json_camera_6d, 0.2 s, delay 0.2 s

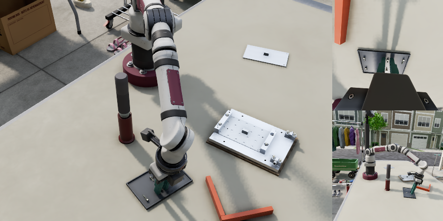R -12 198 960, -14 58 80, -81 40 -43, 12. Camera 821, 1 -72 -69
{"arm": {"position": [-0.012, 0.198, 0.960], "rotation": [0.575, 0.707, -0.412, -0.806, 0.403, -0.433], "gripper": 0.012}}

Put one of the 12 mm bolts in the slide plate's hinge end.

{"arm": {"position": [-0.012, 0.196, 0.959], "rotation": [0.575, 0.707, -0.412, -0.806, 0.402, -0.434], "gripper": 0.000}}
